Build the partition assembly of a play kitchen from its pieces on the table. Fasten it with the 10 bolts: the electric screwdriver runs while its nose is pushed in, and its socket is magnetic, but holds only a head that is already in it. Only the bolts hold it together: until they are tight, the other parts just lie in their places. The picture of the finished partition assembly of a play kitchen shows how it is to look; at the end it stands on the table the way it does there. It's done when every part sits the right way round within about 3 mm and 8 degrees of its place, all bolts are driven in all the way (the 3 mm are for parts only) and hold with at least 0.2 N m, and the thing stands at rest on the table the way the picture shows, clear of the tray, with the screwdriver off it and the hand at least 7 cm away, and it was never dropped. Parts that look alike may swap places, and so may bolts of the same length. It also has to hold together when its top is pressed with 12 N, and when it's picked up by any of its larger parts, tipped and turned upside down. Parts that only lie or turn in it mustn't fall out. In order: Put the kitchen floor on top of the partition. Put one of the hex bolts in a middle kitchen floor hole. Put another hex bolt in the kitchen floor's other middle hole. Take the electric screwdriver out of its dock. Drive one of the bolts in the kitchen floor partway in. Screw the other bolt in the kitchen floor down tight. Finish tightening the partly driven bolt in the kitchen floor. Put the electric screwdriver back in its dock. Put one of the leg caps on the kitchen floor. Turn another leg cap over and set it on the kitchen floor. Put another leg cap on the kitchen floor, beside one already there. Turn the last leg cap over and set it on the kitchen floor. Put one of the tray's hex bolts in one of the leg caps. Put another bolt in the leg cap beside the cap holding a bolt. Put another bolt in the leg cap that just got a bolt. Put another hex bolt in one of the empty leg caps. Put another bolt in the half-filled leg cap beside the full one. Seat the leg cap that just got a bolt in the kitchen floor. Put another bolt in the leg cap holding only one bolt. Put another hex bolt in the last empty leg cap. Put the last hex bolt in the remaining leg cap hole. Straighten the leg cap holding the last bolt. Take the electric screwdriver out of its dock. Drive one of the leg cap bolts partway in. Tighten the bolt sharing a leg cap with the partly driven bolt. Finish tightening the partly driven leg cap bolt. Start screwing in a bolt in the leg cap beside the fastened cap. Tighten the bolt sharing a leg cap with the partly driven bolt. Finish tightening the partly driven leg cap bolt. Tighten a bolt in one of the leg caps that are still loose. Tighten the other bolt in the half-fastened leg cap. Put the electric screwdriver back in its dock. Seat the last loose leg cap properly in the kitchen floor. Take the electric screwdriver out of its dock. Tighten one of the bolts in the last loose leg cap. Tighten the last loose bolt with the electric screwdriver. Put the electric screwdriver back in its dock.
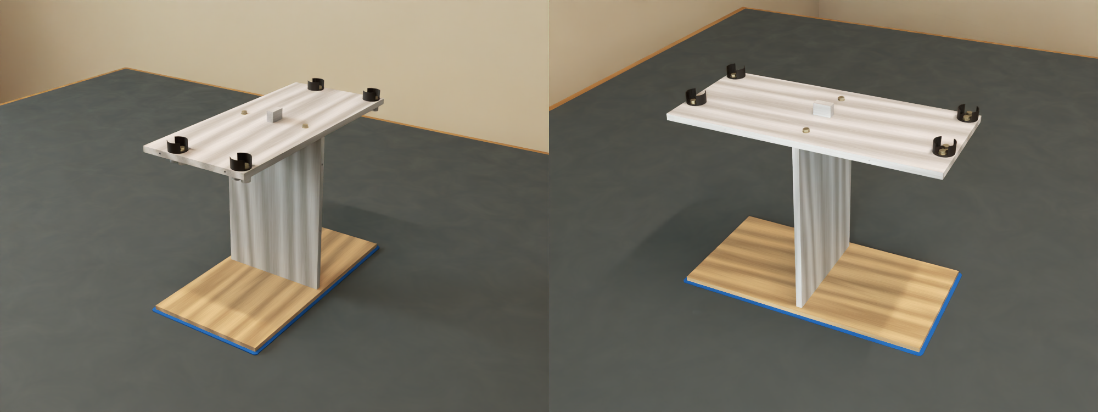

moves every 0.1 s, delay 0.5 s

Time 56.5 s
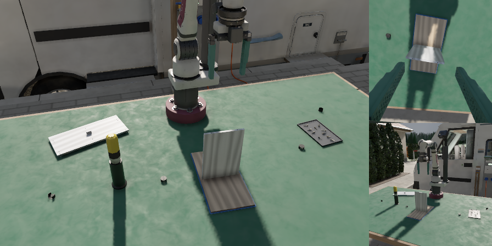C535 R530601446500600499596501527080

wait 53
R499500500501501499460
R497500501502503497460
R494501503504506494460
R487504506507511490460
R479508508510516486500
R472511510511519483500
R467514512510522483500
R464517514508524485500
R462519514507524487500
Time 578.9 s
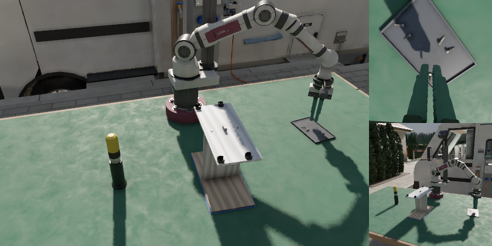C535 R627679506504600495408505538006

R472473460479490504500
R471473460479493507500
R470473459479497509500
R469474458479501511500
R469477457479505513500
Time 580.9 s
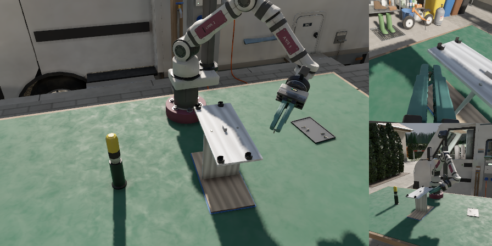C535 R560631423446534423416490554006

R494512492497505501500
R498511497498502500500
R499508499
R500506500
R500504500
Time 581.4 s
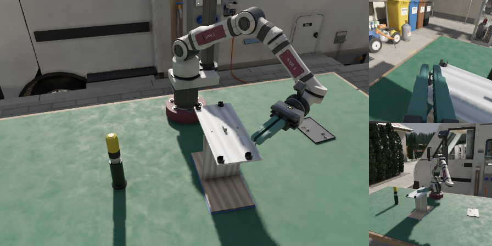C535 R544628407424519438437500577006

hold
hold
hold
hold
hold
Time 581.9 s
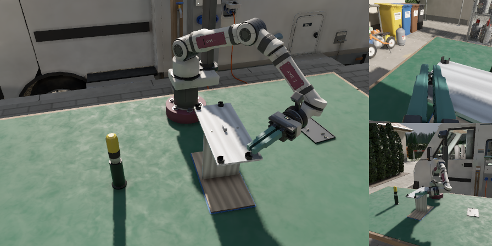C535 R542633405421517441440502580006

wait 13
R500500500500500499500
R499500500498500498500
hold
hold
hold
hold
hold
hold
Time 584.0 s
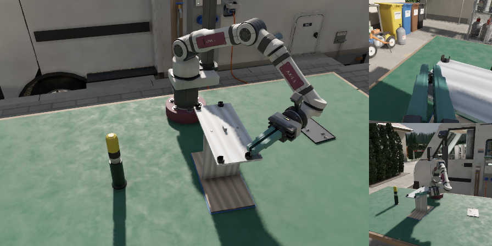C535 R542633405422517440440505580006

hold
hold
hold
hold
hold
hold
hold
hold
hold
hold
hold
hold
hold
R500500499
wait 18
R500501500
R500503500
hold
hold
hold
hold
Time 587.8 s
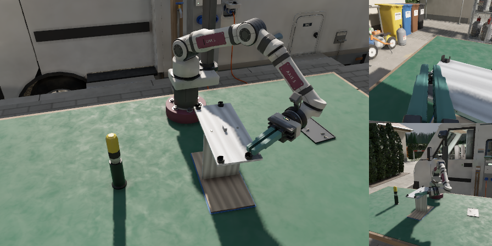C535 R542633405422517440440505580006

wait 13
R500501500
hold
hold
hold
hold
hold
hold
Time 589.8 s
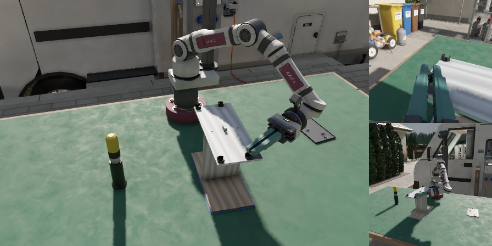C535 R542634405422517440440505580006

hold
hold
hold
hold
hold
hold
hold
hold
hold
hold
hold
hold
hold
hold
hold
R500499500
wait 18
R500500500500500500514
R500500500500500500504
hold
hold
hold
hold
hold
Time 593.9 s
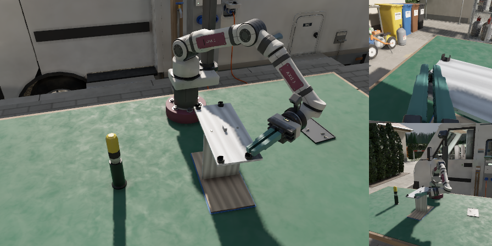C535 R542634405422517440440505580006

hold
hold
hold
hold
hold
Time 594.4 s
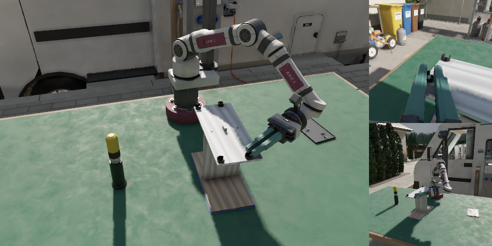C535 R542634405422517440440505580010

hold
hold
hold
hold
hold
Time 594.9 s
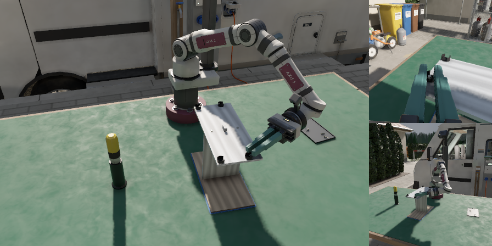C535 R542634405422517440440505580010

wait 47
R501498500
R502497500
R503494502500500499500
R503490503500500497507
R507488508500501492500
R511490513501502486500
R516493519501504478500
R521498524500505471500
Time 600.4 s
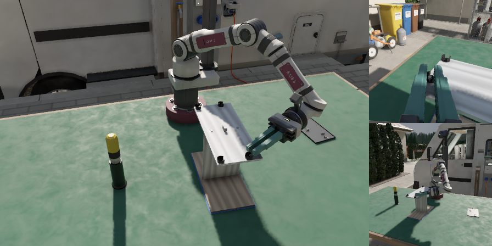C535 R542633405422517440440505580010

R526503528500507468500
R530507529500510467500
R534510531501513467500
R536512533501515467500
R538514535501517469500
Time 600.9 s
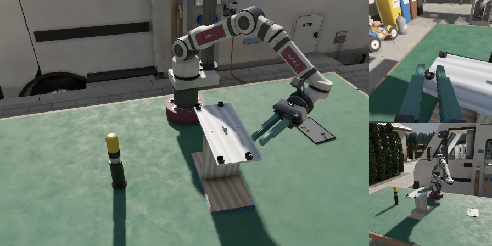C535 R547628410426534443445517582017

R539515536502518471500
R540517535502519473500
R541519535503520476500
R540521534504520479500
R540522533505520481500
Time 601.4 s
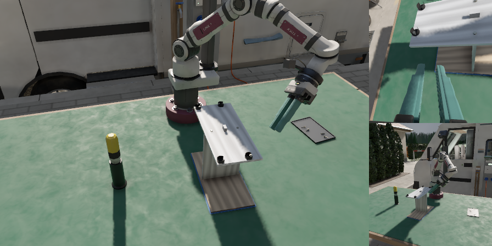C535 R564632427448572454479541589017

R539523531505519483500
R538523531505518485500
R538524531505518487500
R538525531505518489500
R537525531506516491500
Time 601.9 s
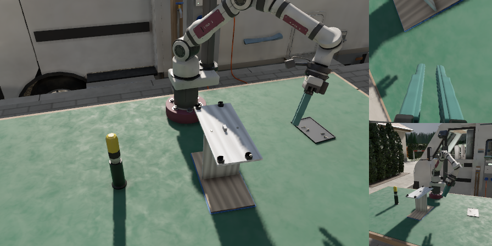C535 R588643447475593472534535587017

R536525531506516492500
R535526531505515493500
R535527532505515494500
R534527531505513495500
R532528528504511496500
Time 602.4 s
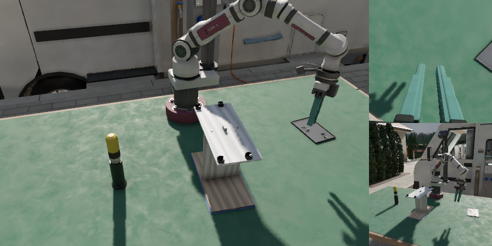C535 R608655464490599486568517572017

R526529523503509497500
R520529517503506497500
R512526510502503498500
R506523504
R502517501
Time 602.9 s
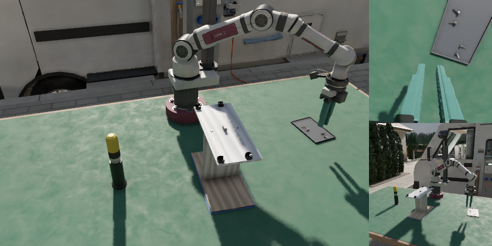C535 R627669481497600496585504552017

R501511500
R500506500
hold
hold
hold
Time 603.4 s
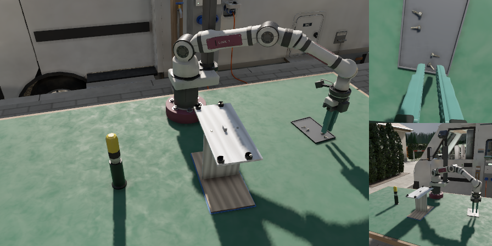C535 R634681487499600499589501546017

hold
hold
hold
hold
hold
hold
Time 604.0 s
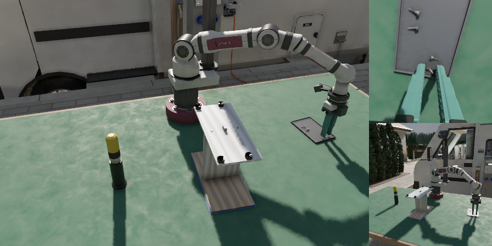C535 R634684488500600499589501546017

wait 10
R500501500500502500500
R500503500500506500500
R501506500500510500500
R501506500500507500500
R500504500500503500500
R500502500
hold
hold
hold
hold
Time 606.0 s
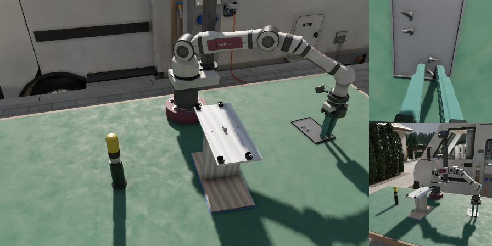C535 R634686487500600499593501536017

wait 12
R500500500500500500497
hold
hold
R500500500500500500497
hold
R500500500500500500497
hold
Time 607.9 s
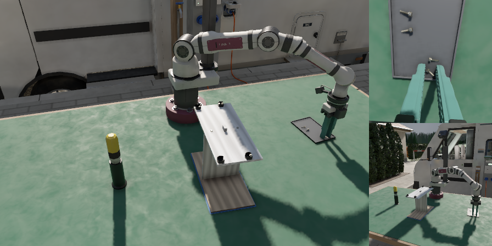C535 R634687487500600499593501536014

R500500500500500500497
hold
hold
hold
hold
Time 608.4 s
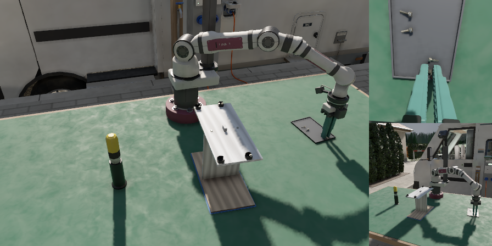C535 R634687488500600500593501536007

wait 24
R500499499
R500498499
R499496499
R496493499
R492493499
R488496499
R487500499
R489503499
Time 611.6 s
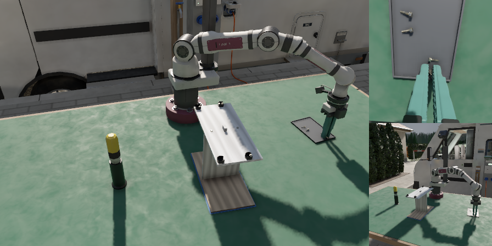C535 R634686488499600500593501536006

R492505500
R496505500
R498505500
hold
hold
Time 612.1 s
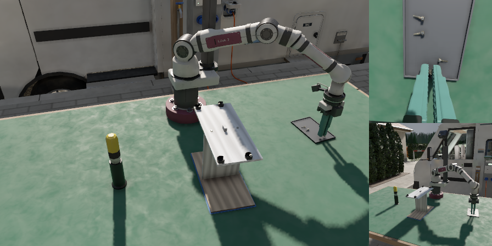C535 R630684487500600499593500536006

hold
hold
hold
hold
hold
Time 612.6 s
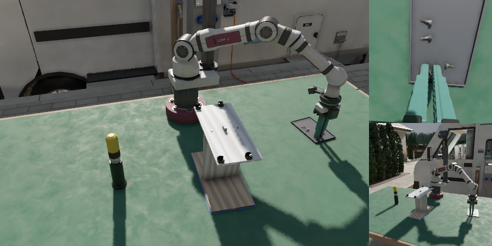C535 R627686487500600500593501536006

hold
hold
hold
hold
hold
hold
hold
hold
hold
hold
R500500500500500500505
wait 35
R500500501500498500500
R500500501500494500500
R499500501500491500500
R499500501500488500500
R499500502500487500500
R498500502500488500500
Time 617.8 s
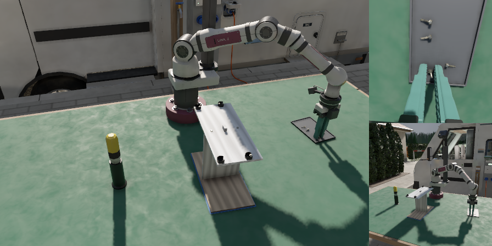C535 R627686487500600500593501536011

R498500501500490500500
R499500501500492500500
hold
hold
hold
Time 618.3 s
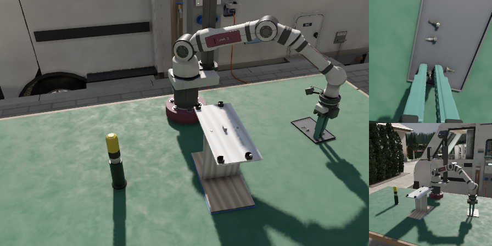C535 R627686488500600499586501552011

hold
hold
hold
hold
hold
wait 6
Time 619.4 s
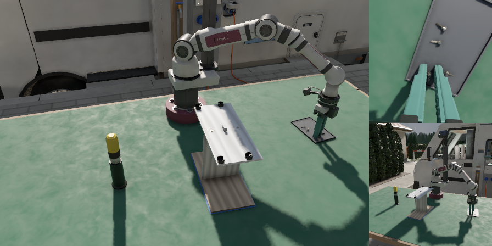C535 R626686488500600499579500561011

R500500499
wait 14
R500500500500500500489
hold
hold
hold
hold
hold
hold
hold
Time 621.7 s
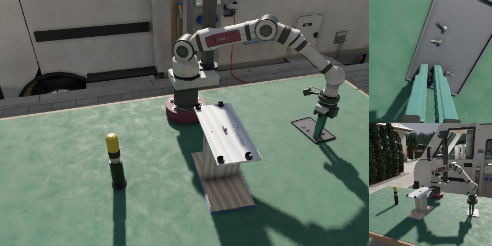C535 R626686488500600499579500561006

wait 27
R500499500
R500496500
R498492500
R496487500
R492482499
R483478498501501502500
R474475496502503504500
R465473494503506506500
R458473493505509508500
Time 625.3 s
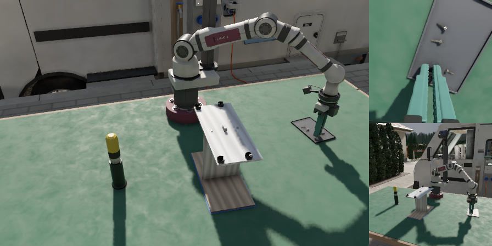C535 R626684488500600499579500561006

R455473492507512509500
R455474491508513510500
R455473490510515511500
R454473489511516511500
R455473488512517511500
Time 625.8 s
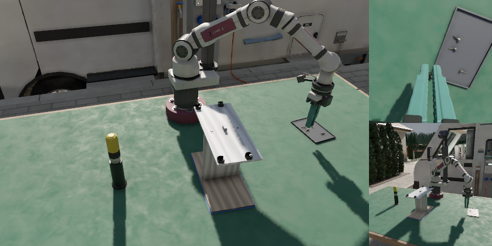C535 R613671486496600503583502556006

R456474487513518510500
R457474487515519508500
R459474488516520507500
R460475487517522505500
R460476485518524503500
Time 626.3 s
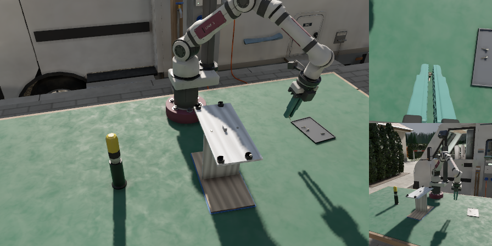C535 R587655479482595525595510530006

R461476485519525501500
R461477486519527499500
R461479488518528496500
R462480489517529493500
R462481490516529491500
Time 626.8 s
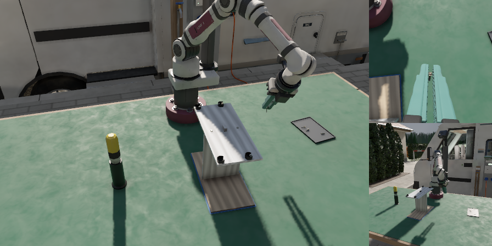C535 R567643473489584554599514498006

R462484491514530489500
R462487492511530488500
R461489493509530487500
R461491495507531486500
R461493498505531486500
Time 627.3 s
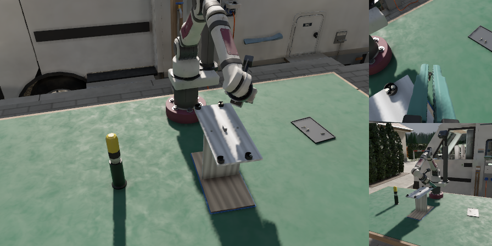C535 R544630465535558573585514449006

R464497500502530486500
R468501501500528488500
R475506501499524490500
R482511502499518493500
R490514501500511496500
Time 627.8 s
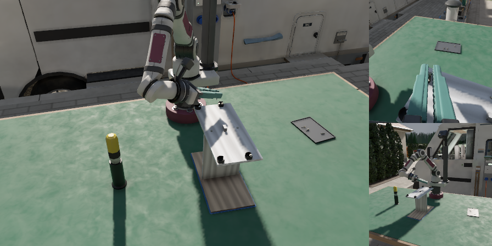C535 R525625462579535549550508414006

R496514500500506498500
R498511500
R499507500
R500505500
hold
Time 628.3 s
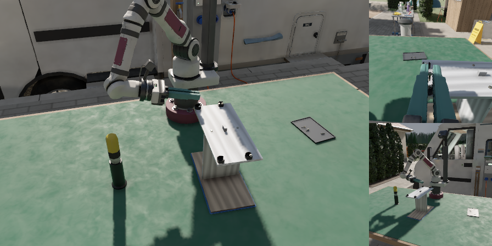C535 R511627463598518510509502400006

R500501500
hold
hold
hold
hold
